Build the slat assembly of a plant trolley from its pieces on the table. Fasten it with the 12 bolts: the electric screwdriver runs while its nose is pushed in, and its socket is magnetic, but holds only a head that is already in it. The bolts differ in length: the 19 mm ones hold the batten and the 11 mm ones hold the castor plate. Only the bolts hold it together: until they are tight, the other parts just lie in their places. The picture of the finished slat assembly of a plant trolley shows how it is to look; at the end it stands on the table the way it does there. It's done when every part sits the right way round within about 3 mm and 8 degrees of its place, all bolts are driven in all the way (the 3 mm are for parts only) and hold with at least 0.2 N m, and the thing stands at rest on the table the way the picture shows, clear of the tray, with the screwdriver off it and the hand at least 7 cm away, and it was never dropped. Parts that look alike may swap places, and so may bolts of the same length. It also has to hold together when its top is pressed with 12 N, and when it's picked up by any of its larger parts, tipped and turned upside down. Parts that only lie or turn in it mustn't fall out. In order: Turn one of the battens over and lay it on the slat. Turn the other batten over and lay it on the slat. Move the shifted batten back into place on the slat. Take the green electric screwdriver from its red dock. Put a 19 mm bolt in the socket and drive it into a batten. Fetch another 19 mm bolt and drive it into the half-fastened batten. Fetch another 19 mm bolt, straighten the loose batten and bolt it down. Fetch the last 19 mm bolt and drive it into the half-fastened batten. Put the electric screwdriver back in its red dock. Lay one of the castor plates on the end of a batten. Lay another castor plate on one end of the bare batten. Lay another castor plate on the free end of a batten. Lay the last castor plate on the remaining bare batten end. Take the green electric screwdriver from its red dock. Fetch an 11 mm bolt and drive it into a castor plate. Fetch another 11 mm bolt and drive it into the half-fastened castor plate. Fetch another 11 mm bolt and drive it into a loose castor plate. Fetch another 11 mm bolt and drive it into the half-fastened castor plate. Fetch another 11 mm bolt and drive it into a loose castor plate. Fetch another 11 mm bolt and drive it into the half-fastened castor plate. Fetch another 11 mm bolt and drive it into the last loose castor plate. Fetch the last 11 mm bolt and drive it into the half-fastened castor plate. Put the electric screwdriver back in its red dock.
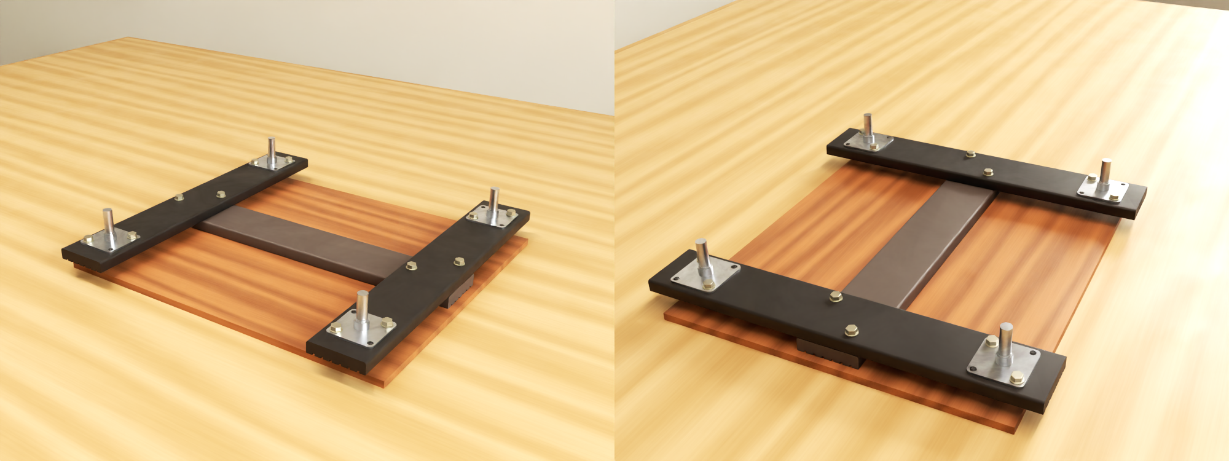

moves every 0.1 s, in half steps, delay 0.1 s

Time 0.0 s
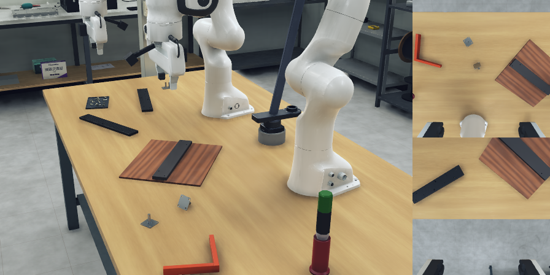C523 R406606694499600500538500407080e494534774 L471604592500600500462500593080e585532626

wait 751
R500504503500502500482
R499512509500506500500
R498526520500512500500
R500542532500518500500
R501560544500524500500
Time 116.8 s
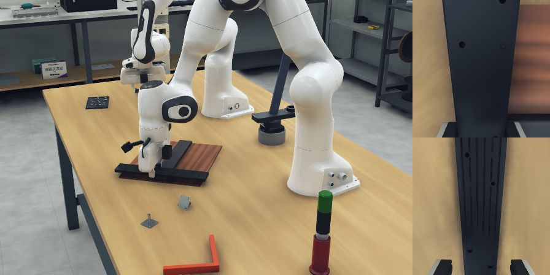C523 R427688833500600500598500519062e475541804 L455692637499600500525500597047e526552641

R498520499
R500520500
R500520500
R499518502
R500518500
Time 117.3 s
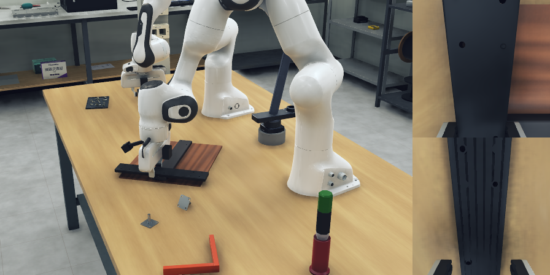C523 R426692833500600500598500518062e470544806 L455692637499600500525500597047e526552641

R500516500
R500510500
R502504501
hold
hold
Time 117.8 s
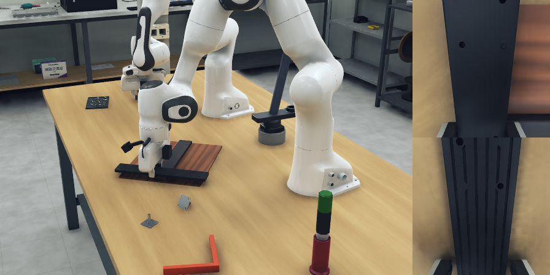C523 R426696833500600501598500518062e467546808 L455692637499600500525500597047e526552641

hold
R498500499500500500460
R498500499500500500460
R500500500500500500460
R502500501500500500460
R500500500500500500490
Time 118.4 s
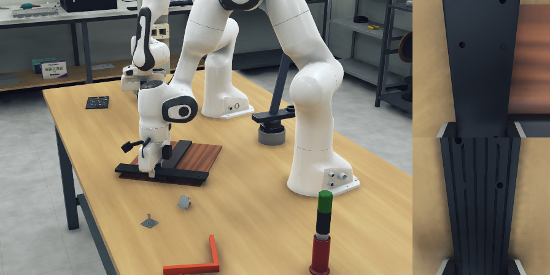C523 R426696833500600500598500518048e467546808 L455692637499600500525500597047e526552641

R500500500500500500490
R500500500500500500490
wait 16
L500502500500500500515
hold
hold
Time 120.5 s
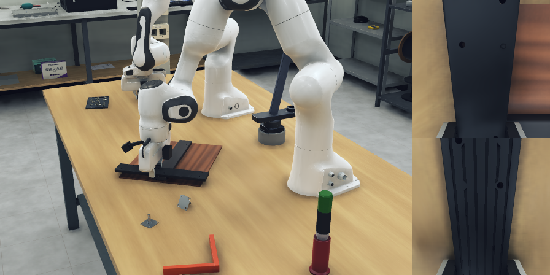C523 R426696833500600500598500518047e467546808 L455692637499600500525500597053e526552641

hold
hold
R500492500 L500492500
R500480500 L500480500
R500458500 L497462500
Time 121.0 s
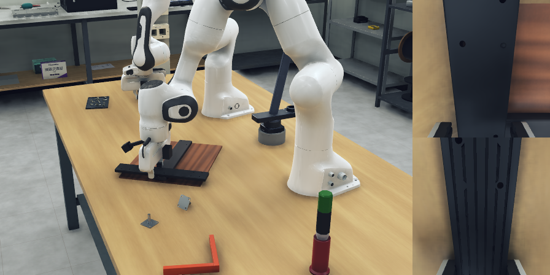C523 R426695833500600501598500518047e467546808 L455691637499600500525500597062e526552641

R500436500 L498448499
R498420496499502502500 L491438499512496504500
R499416487496502499500 L484440499526490508500
R500430458487506501500 L476446496540482513500
R501452422479510502500 L470456494551478514500
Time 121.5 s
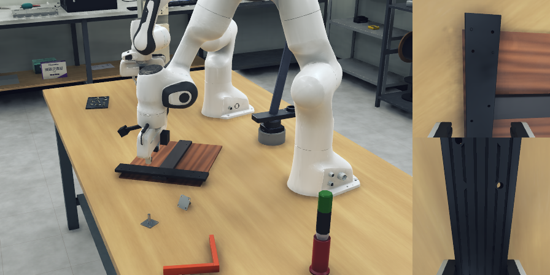C523 R426677830499600499599501516047e484536800 L453677637494599513520489597062e535544634

R502472399476514503500 L464460492558478514500
R501480391473514500500 L463460494562478512500
R502484389471514499500 L462458495562478509500
R502484389471514499500 L461458492562480509500
R501484391471514499500 L461456492563482508500
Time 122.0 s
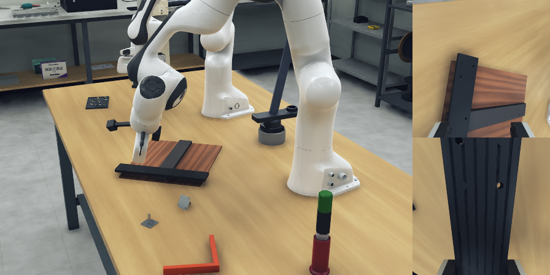C523 R427670803496597476600505501047e498532790 L444665636476577559506440580062e536542622

R500482388470514498500 L461456490565484504500
R499484390468514497500 L461454490567488503500
R500484392469514495500 L462456488567490503500
R501484394470514491500 L462456491565492502500e458534466
R501480394471516489500 L463458494563494500500
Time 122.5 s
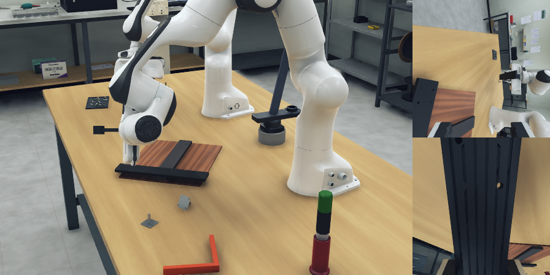C523 R427666773493587452599500486047e503532787 L433653634465531588501406533062e529547612

R501480391469516488500 L465466508553496501500
R501482391469514485500 L470478525536498501500
R501484391469514481500 L478488536519500501500
R504482390470514477500 L486498527507500500500
R504482390471512472500 L492502514
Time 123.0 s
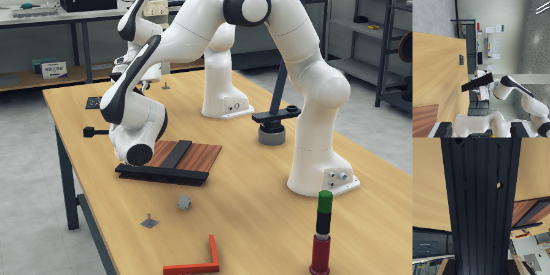C523 R428661744496572431594480474047e501532784 L426646639463500593501400500062e521555607

R503482392472512470500
R501482394471512468500
R503482392472510463500
R503482392474508460500
R501482394475506458500
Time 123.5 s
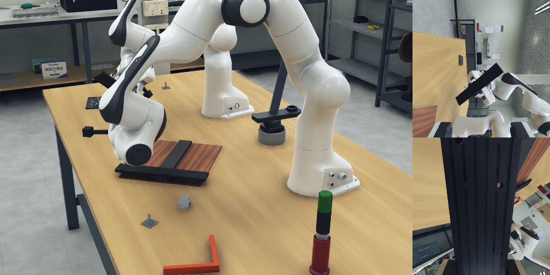C523 R429656715507552415580446473047e492534779 L425647640463500593500400500062e520555608

R501482394478504455500
R503482392477502452500e437526478
R504482390478500451500
R503484395481498450500
R503484395484496450500
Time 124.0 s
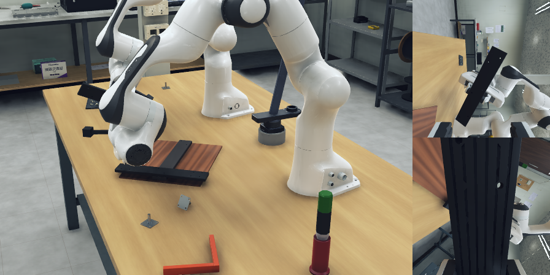C523 R429652686523528407547413486047e477540773 L425647640463500593500400500062e520555608

R504484393484494450500
R502486399486494454500
R502488413489494460500
R502490435492494470500
R500494458494496481500
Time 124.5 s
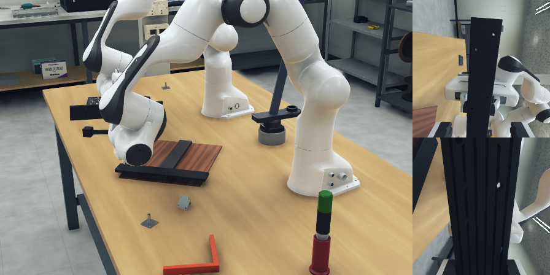C523 R430648660536504407507400498047e462551765 L425647640463500593500400500062e520555608

R499498480497498490500
hold
hold
hold
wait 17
L498500506
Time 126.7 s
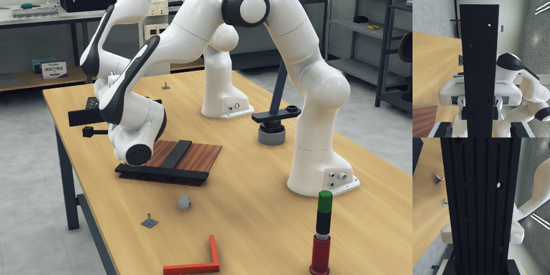C523 R430647656538500407501400500047e458554763 L425647640463500593500400500062e520555608

L494500515
L492502529500498500500
L490502539
L489502541
L489500529
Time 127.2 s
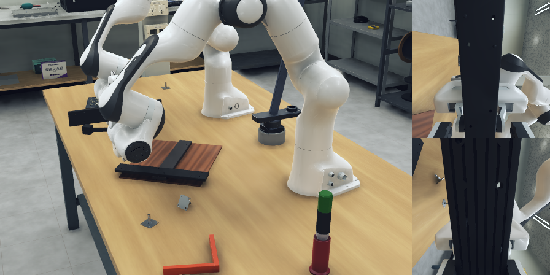C523 R430647656538500407501400500047e458554763 L423647647462500593500400500062e520555609

L492500521
L492500519
L493500517
L494500513
L495500511
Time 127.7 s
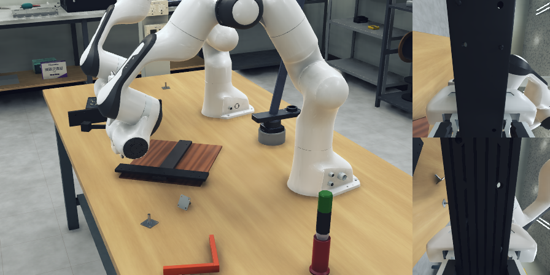C523 R430647656538500407501400500047e458554763 L421647652462500593500400500062e518556612

L497502508
hold
hold
L500500500498500499460
L500500500498500499460
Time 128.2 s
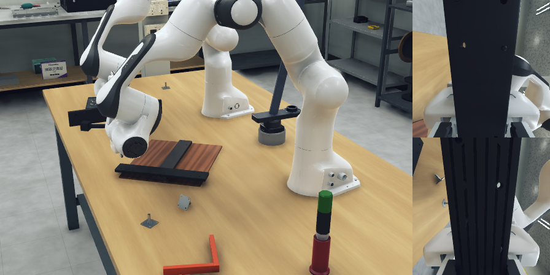C523 R430647656538500407501400500047e458554763 L420647653462500593500400500062e518557612

L500498500500500500460
L500500500500500500460
L500500500500500500490
L500500500500500500490
L500500500500500500490
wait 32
R500500500500500500515
hold
hold
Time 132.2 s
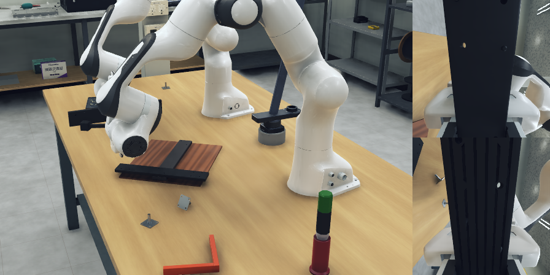C523 R430647656538500407501400500047e458554763 L420647653462500593500400500047e518556612

hold
hold
R496500509 L504498491
R491500523 L508498481499500502500
R482500543 L516502477491500509500
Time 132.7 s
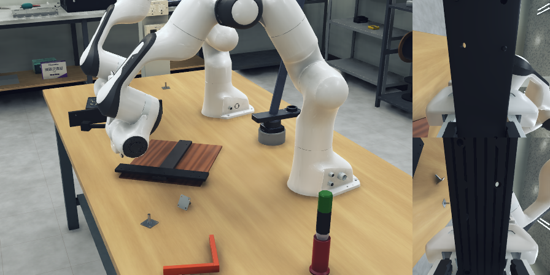C523 R430647657538500407501400500062e458554763 L421647652462501593500400501047e518556612

R475500563502500501500 L524506483483504517500
R470506581507504507500 L528510495469506530500
R466512591514510515500 L531514512460510540500
R464520597519512521500 L531514522455514544500
R463522601522514525500 L532516520455516544500
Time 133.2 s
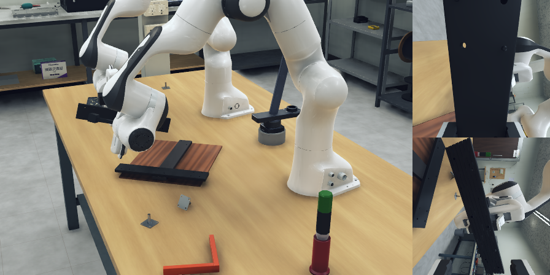C523 R422649677532509406508401493062e461549770 L428650651465515593527407525047e523552613

R465522602525514527500 L534516521455518544500
R462522603525514527500 L533516523456520542500
R462522603526512526500 L531514522457524541500
R463522606528512527460 L532516520457528541500
R462520603528512527460 L532516520457530541500
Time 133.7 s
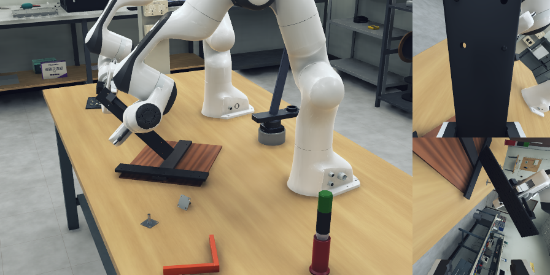C523 R412655705514536408529410469062e471542777 L437654656471540587568444548047e530546619

R462520603528510522460 L533516523460532540500
R464520604529508521460 L531516522461536538500
R464520604531506519469 L532518517459538537500
R465522602530504516500 L532518520462540537500
R462520603529504515500 L531514522464540534500
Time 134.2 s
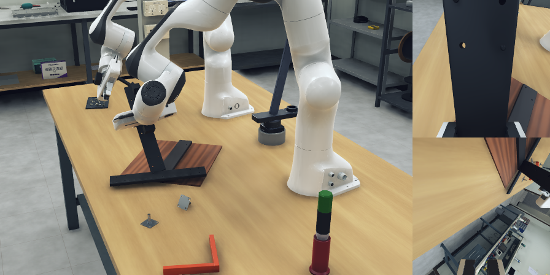C523 R403660733498560420543428445007e478538781 L445659662479562576594493532047e536542624

R463522606530504513500 L531514519465542532500
R461522607532502510500 L532514517465544532500
R461522607531502507500 L532514520465546532500
R463520606530500506500 L531514519465548529500
R465522605531498505500 L531514519467550526500
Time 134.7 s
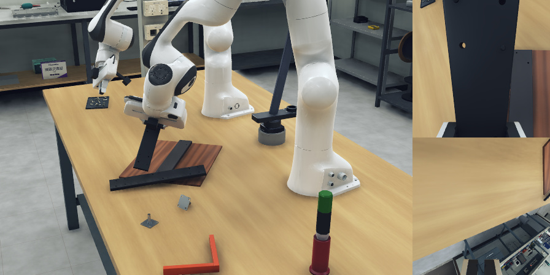C523 R393665762489578439548450428007e476538785 L454663667485579560595528487047e540540628

R466522608530498502500 L531516519468550524500
R466522608530500499500 L531514519467552523500
R464522607531500497500 L531514519468554521500
R465522605531498497500 L529514518470554518500
R465520605531496495500 L532516517471556517500
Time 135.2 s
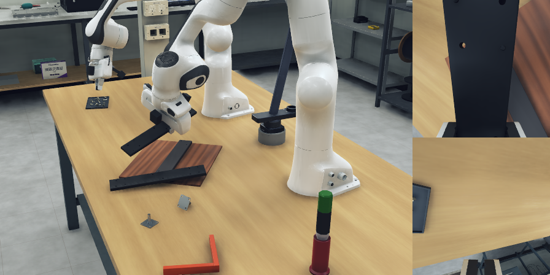C523 R384671791491592462549471418007e470542789 L462667672492592539567534434047e543539632

R465520605529498493500 L532514517471558514500
R467522604529498493500 L532512517472558512500
R467522604531498495500 L529512518474558509500
R465522602529496496500 L529514518474558506500e506502519
R470526591525498496500 L530514516474560502500
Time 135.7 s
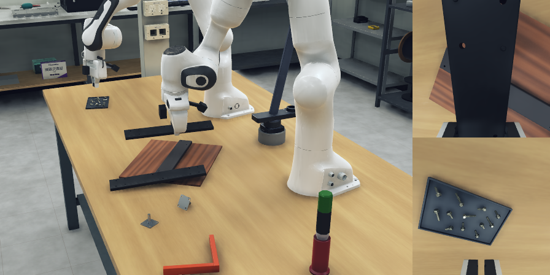C523 R375676819497599488551491414007e459549791 L471671676497598517517517403047e545539635

R476534576521498495500 L530514516476558500500
R482548543514498498500 L521530512481544499500
R491560516 L514550508488528499500
R498554499 L508560503496514499500
R498536499 L503554502
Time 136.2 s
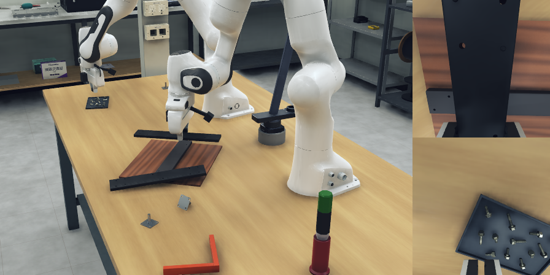C523 R370688832500600500552500414007e448559793 L476680679500600500476500403047e542542641

R498518499 L500542500
L498528499
L500514500
R500500500
hold
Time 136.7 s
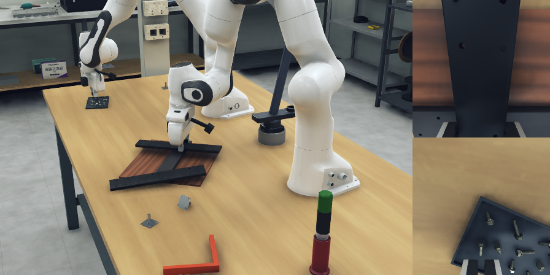C523 R370691832500600500552500414007e446562793 L477689680500600500476500403047e535547645

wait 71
L500500500
L501500508
L505500518
L509500533
L511500547
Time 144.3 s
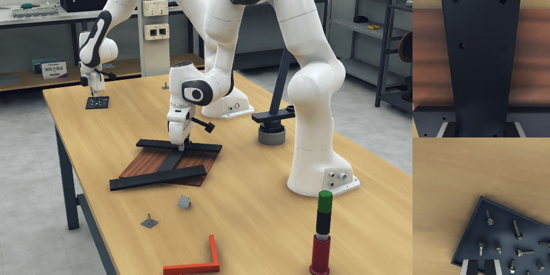C523 R370691832500600500552500414007e446562793 L477689682500600500476500403047e535547646

L514500554
L513500551e510506527
L510500541502502501500
L505498531500502503500
L504498515
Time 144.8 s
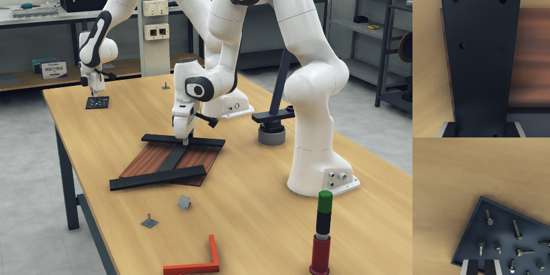C523 R370691832500600500552500414007e446562793 L480689695500600500475500403047e537549652

hold
hold
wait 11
L500502500
L500510500
L500516500
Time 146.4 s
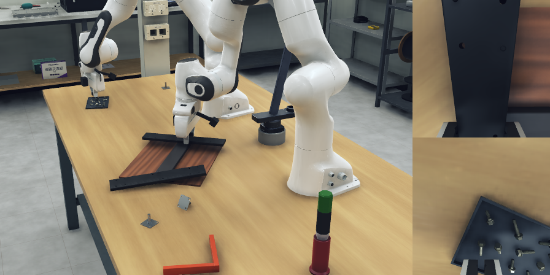C523 R370691832500600500552500414007e446562793 L481689696499600500475500403047e537549653

L500512500
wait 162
L500502500500500500515
hold
hold
hold
hold
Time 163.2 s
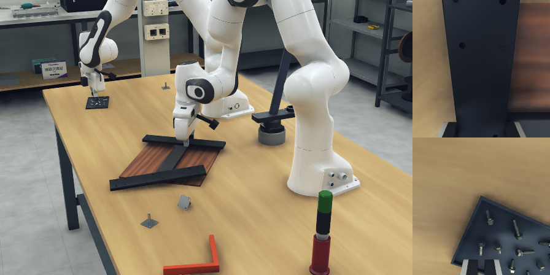C523 R370691832500600500552500414007e446562793 L481691696499600500475500403047e536551654

hold
hold
hold
L500498500
L500488500
L500476500
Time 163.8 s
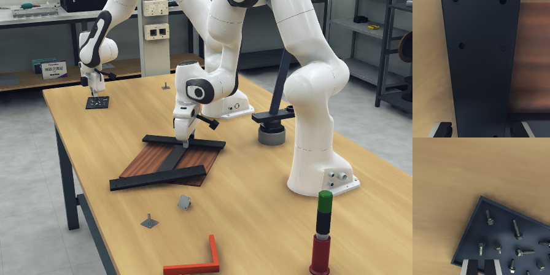C523 R370691832500600500552500414007e446562793 L481691696499600500475500403062e535551654

L500458500
L501444496e536470476
L492448473503494500500
L484464442504488498500
L476482415505484496500
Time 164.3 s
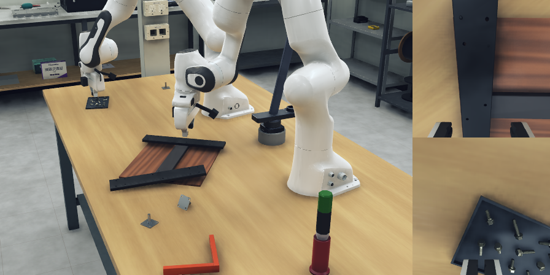C523 R370691832500600500552500414007e446562793 L480680692499600502478501403062e542544648

R500500500 L473492406508482496500
L472500397508480496500
L472498397508480496500
L469498398508482496500
L469498398505480496500
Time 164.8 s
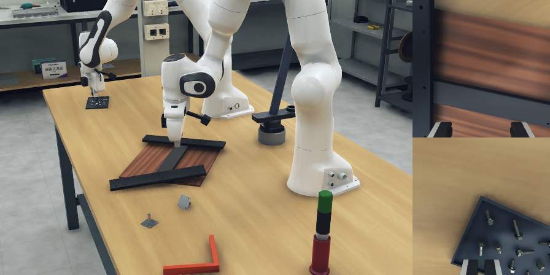C523 R370691832500600500552500414007e446562793 L472678666502600509495509401062e542541637

L471498399505480496500
L472496397506480495500
L472498397506480495500e490502476
L474500401506482495500
L480514425505486496500
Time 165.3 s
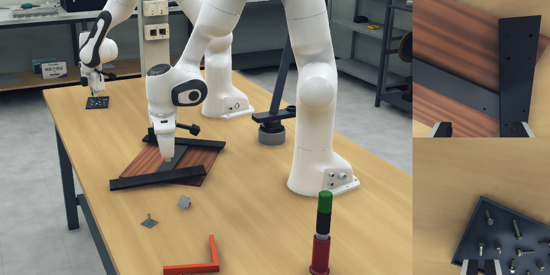C523 R370691832500600500552500414007e446562793 L464677638504599516513516402062e539541628

L487528449502490497500
L494534477
L497528490500498500500
hold
L500504500
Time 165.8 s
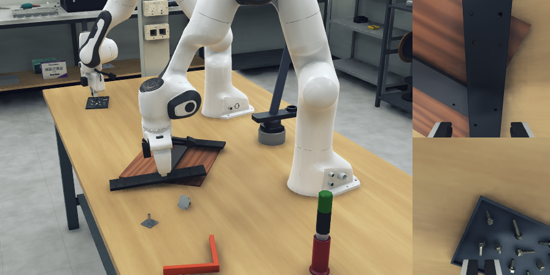C523 R370691832500600500552500414007e446562793 L462684628505598519520518404062e532544625

L500500500
hold
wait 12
L498506499
L498512496
L501518496
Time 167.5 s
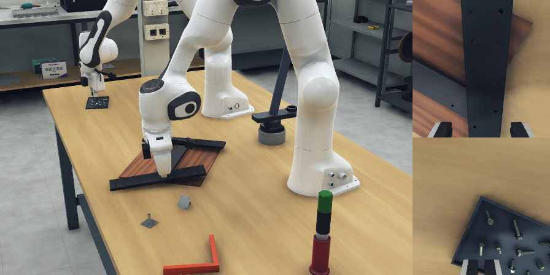C523 R370691832500600500552500414007e446562793 L462685628504598519520518404062e532545625

L501520498499500502500
L502520501
L502520504
L500518503
L500516503
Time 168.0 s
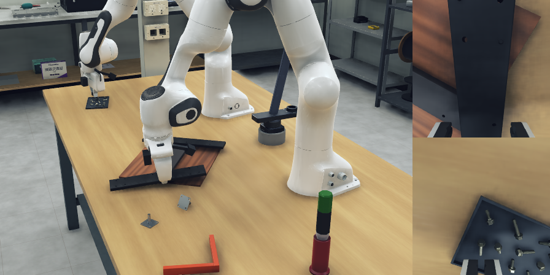C523 R370691832500600500552500414007e446562793 L462690628504598518519517403062e528548625

L499512502
hold
hold
L500500500500500500460
L500500500500500500460
L500500500500500500460
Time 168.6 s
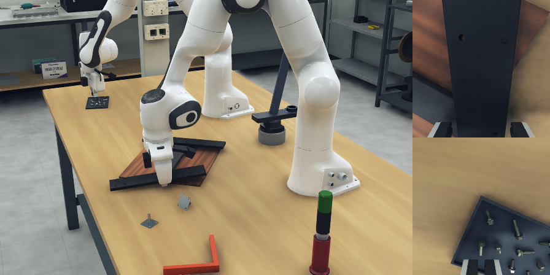C523 R370691832500600500552500414007e446562793 L462692629504598518520517403062e526549625

L500500500500500500460
L500500500500500500490
L500500500500500500490
L500500500500500500490
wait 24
L500490500
L502478501
L501458506497502500500
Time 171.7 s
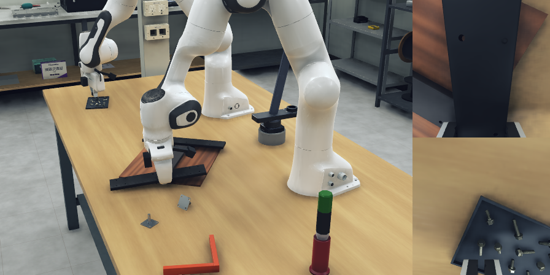C523 R370691832500600500552500414007e446562793 L462691629504598519520517404047e526549625

L504440515497508500500
L505422528495514504500
L510414539492520504500
L514422546490526503500
L513440551490528503500
